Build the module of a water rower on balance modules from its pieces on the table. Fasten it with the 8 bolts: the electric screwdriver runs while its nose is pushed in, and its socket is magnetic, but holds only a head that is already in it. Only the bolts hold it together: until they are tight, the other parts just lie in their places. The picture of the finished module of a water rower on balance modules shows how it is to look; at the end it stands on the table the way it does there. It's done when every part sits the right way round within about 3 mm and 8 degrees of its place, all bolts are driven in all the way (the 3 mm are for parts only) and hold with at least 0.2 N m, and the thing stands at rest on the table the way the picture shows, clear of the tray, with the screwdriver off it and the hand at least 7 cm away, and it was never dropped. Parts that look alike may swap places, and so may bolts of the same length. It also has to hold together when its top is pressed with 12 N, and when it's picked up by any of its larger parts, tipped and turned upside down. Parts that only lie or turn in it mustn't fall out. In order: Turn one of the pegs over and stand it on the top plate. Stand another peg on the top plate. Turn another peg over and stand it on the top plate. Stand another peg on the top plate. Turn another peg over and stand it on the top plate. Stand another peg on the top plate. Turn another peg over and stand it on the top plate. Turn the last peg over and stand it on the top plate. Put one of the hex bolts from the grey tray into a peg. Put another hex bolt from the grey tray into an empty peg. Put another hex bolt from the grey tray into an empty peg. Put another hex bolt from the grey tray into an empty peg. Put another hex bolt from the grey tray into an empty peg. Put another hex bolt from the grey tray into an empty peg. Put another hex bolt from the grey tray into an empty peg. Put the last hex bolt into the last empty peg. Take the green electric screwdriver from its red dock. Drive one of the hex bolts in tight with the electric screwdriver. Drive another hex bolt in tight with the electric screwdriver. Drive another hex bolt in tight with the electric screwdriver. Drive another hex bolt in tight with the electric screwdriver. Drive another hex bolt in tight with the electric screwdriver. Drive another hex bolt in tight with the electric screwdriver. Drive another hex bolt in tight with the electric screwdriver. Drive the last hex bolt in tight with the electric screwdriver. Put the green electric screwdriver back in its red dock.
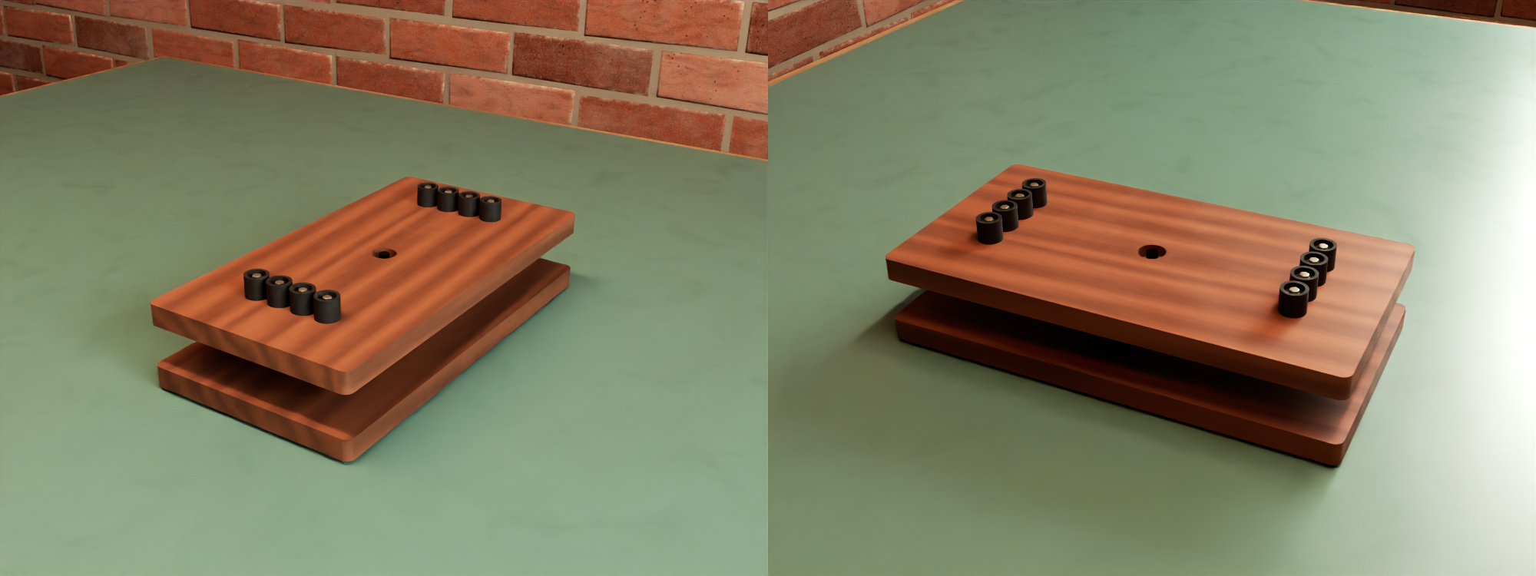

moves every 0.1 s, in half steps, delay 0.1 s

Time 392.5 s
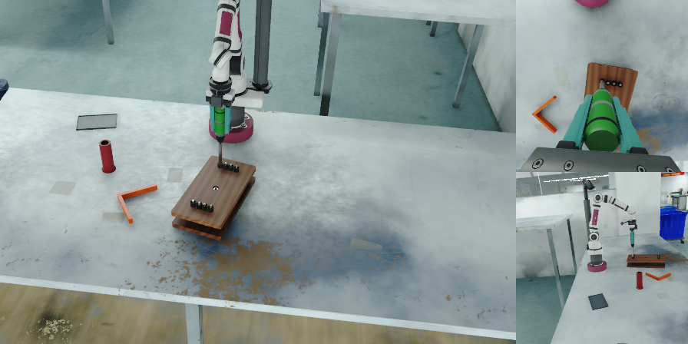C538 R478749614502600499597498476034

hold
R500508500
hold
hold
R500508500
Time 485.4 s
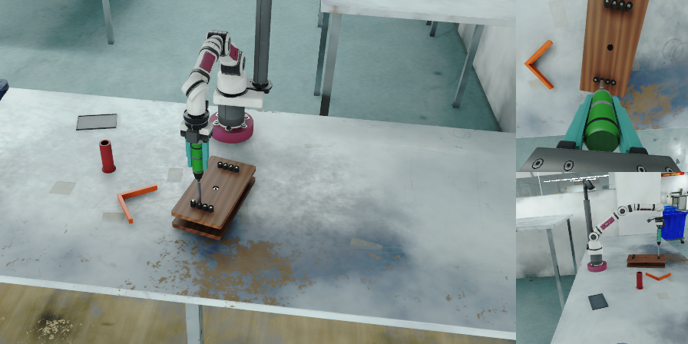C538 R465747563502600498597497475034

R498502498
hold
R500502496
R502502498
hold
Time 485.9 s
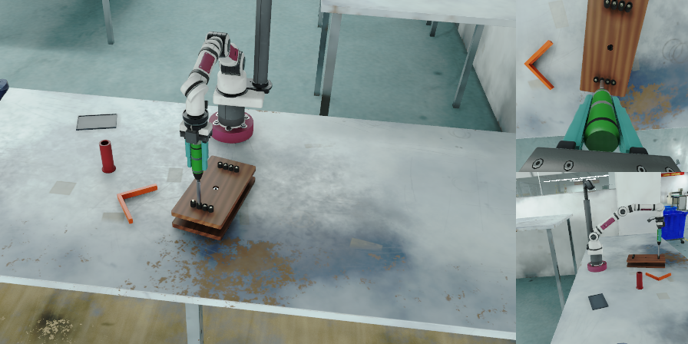C538 R464747563503600499597497475034

R502500500
hold
R500502502
hold
hold
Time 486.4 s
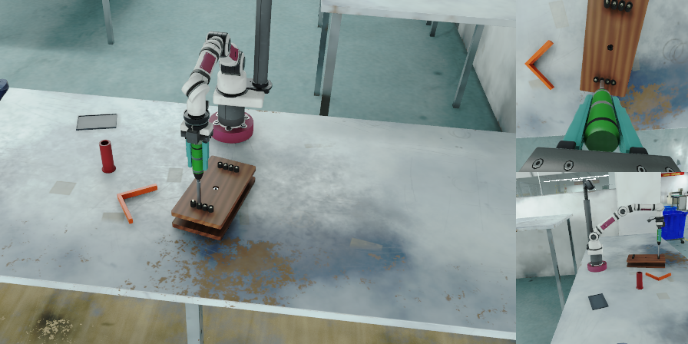C538 R465747563502600499597498475034

R498500498
hold
hold
R500502500
hold
hold
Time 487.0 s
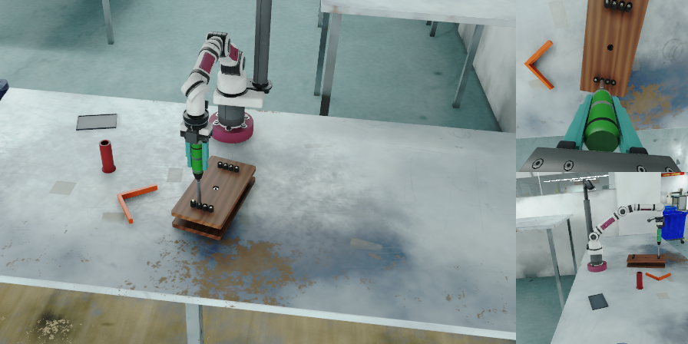C538 R465747563502600499597497475034

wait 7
R500500500
hold
R500496500
R502494500
R504490498
R508488496
R510490494
R512492494
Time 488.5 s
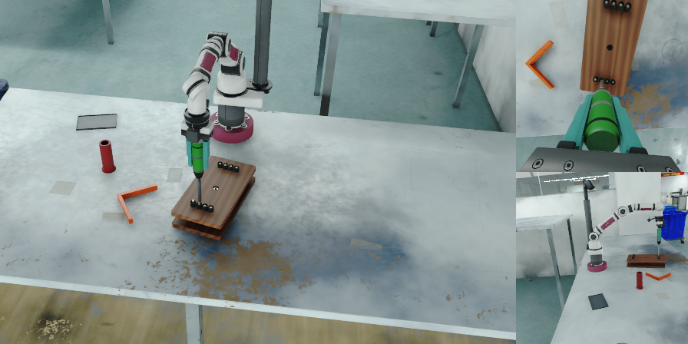C538 R465745562502600499597498475034

R512492496
R510494496
hold
hold
R500498500
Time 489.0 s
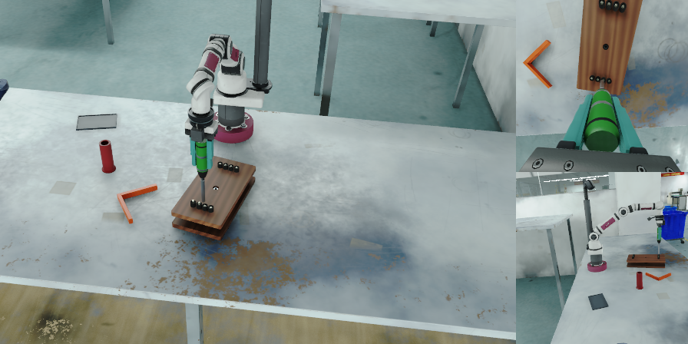C538 R468744561502600499597498475034

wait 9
R498498502
R496500502
R492502504
R488504506
R488504506
R490504504
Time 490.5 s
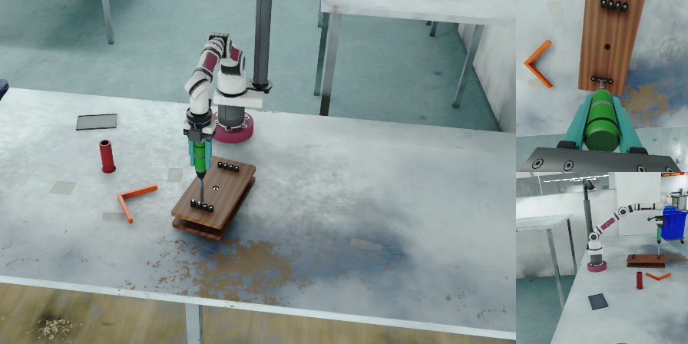C538 R466745562502600499597498475034

R494506504
R496506502
R498504502
hold
R500500500
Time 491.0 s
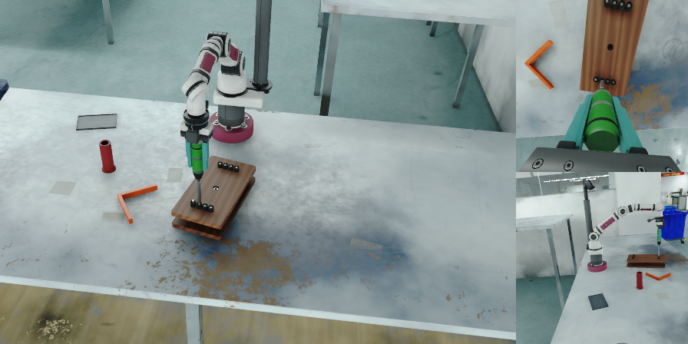C538 R465747563502600499597498475034

hold
R500502500
R500502502
R498502502
hold
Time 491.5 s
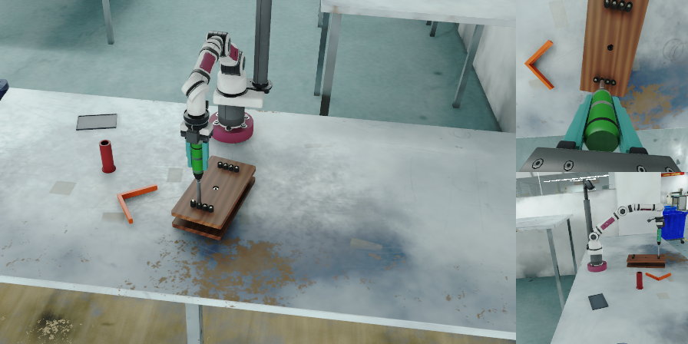C538 R465747563502600499597498475034

R496502500
R498502498
hold
R500502498
R500502498
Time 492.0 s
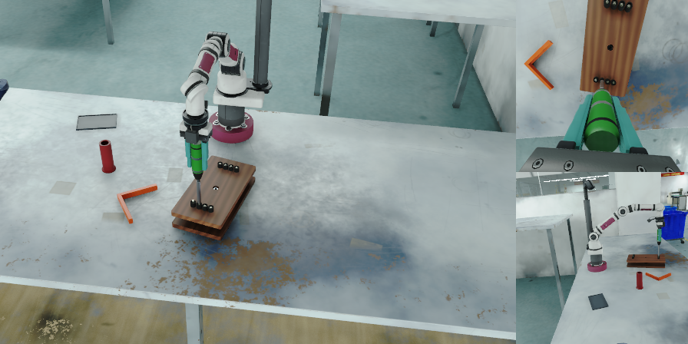C538 R464747563503600499597497475034

R502502498
hold
R502500500
R500500502
hold
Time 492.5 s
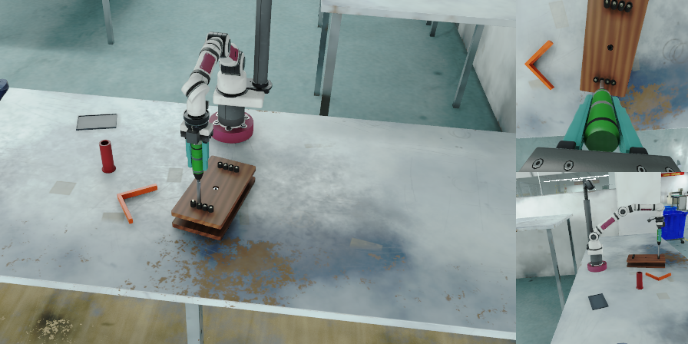C538 R465747563502600499597498475034

hold
R498498500
hold
hold
hold
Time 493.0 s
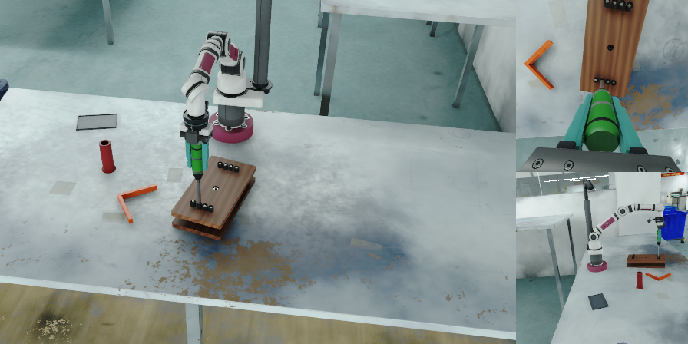C538 R465747563502600499597497475034

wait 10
R500496498
hold
R500498500
R500502500
R500504500
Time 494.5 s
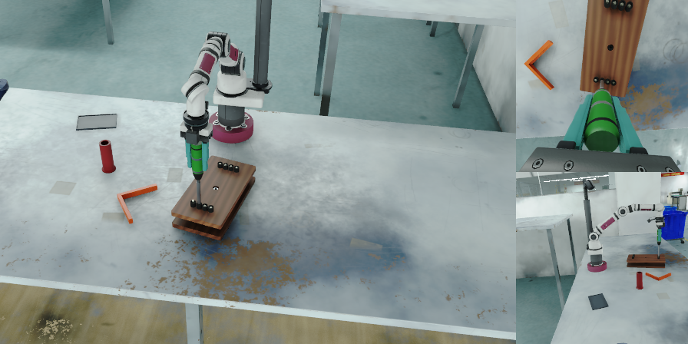C538 R464747563502600499597498475034

R500506500
R500508500
R500510500
hold
R500508500
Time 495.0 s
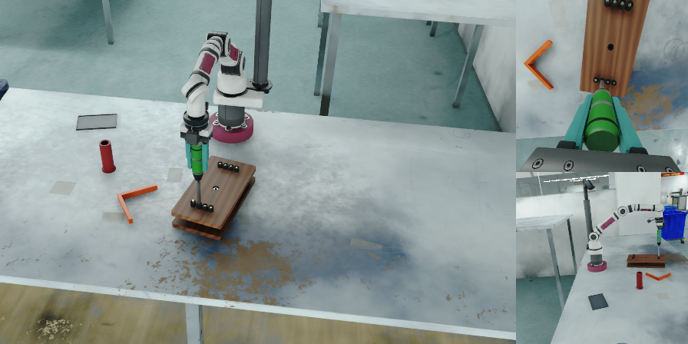C538 R465748563502600499597498475034

R500508500
hold
R500508500
hold
R500508500
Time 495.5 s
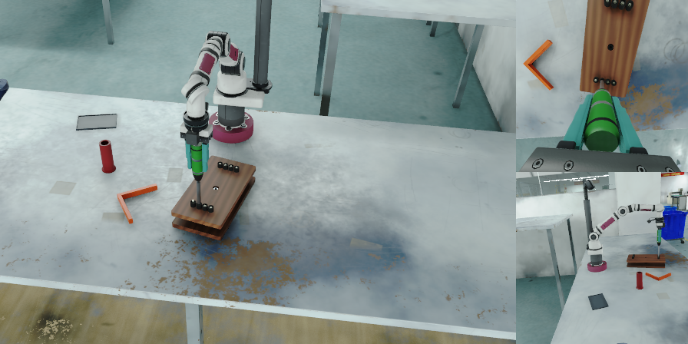C538 R465748563502600499597498476034

hold
R500508500
hold
R500508500
hold
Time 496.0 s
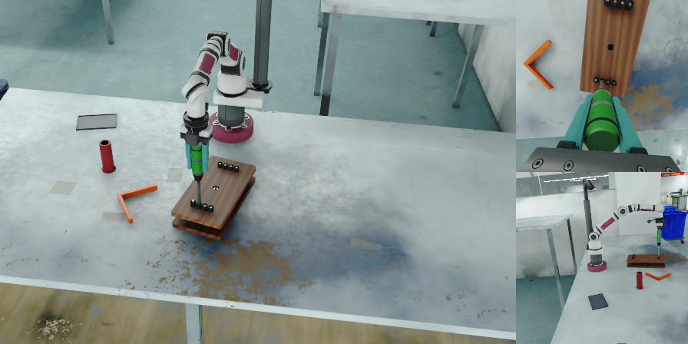C538 R464748563502600499597497475034

hold
hold
hold
hold
hold
